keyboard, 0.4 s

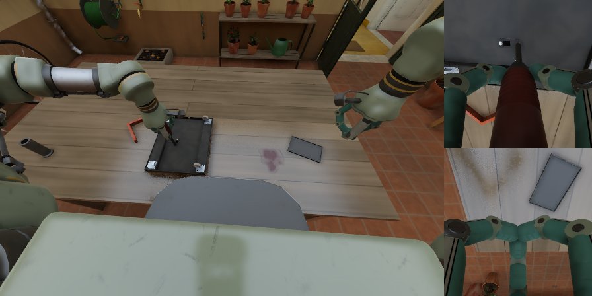R 362 348 272, 0 100 0, 57 0 82, 0, tips 0 -7 132, 6 3 131, -6 4 131. L -217 458 363, 2 99 12, 45 10 -89, 24, tips 0 22 145, 15 -12 144, -18 -8 144. Base. Camera 1366, 0 85 53, 100 0 0

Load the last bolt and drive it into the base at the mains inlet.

L> d1 f2 w10 k4 x15 thumb 0 0 -1 index -1 0 -1
